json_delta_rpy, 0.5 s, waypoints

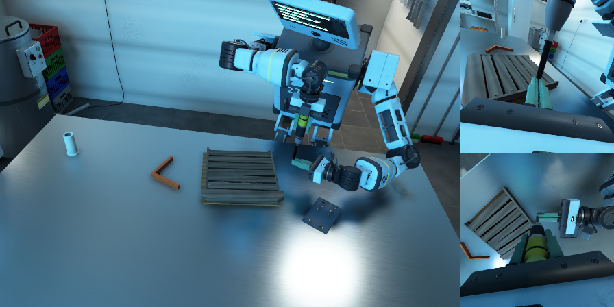R 452 29 268, -1 -1 -100, 0 100 -1, 32. L 453 38 114, -20 -97 -15, -98 20 0, 1. Base. Camera 1493 109 937, -74 -24 -63, -36 93 7

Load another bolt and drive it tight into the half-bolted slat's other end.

{"right": {"position": {"x": 0.1, "y": 0.0, "z": -0.2}, "rotation": {"roll": 0.6, "pitch": -0.4, "yaw": 0.2}, "grip": 0.13}, "left": {"position": {"x": 0.0, "y": 0.0, "z": -0.6}, "rotation": {"roll": -0.2, "pitch": 0.0, "yaw": 0.0}, "grip": 0.08}, "base": {"forward": 0.1, "left": -0.2, "turn_left": 0.0}}
